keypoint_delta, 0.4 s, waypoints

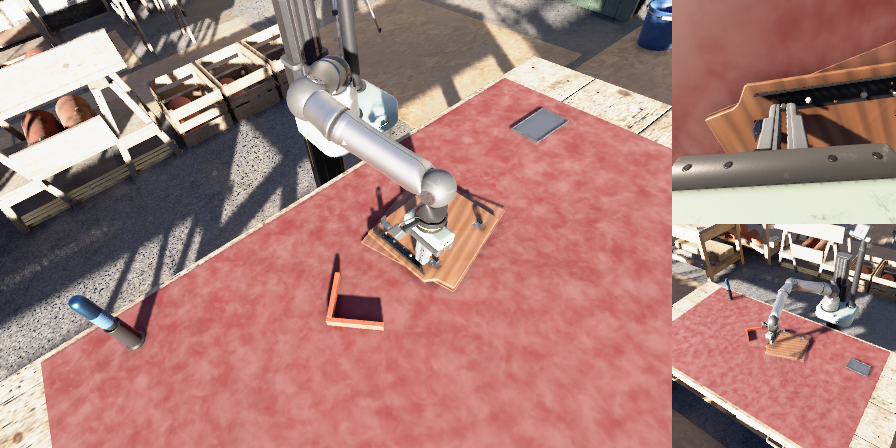R 98 769 494, -10 99 -7, -58 0 82, 6. Base. Camera 808, -11 77 62, 99 15 0

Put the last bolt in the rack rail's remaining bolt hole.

R499502501498500504503500496
